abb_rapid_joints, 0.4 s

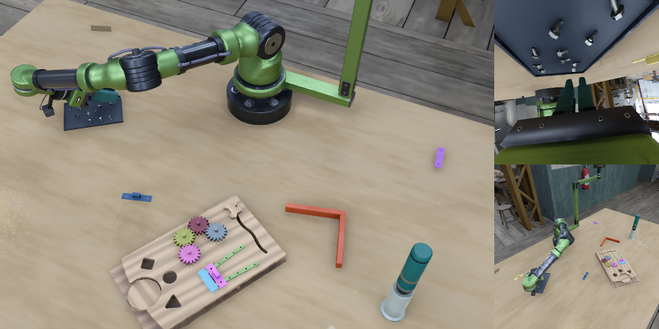R joints 25 79 -63 68 -23 134 80, 170 -343 38, -67 46 -59, -56 -83 -1, 12. Camera 936 397 993, -57 -26 -78, -42 91 0
MoveAbsJ [24.7,78.8,-62.7,67.8,-22.9,134.3,80.0], vmax, fine, tool0;
g_MoveTo 11.8;

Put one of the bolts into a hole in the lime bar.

MoveAbsJ [25.8,81.0,-61.9,64.9,-21.5,134.6,81.2], vmax, fine, tool0;
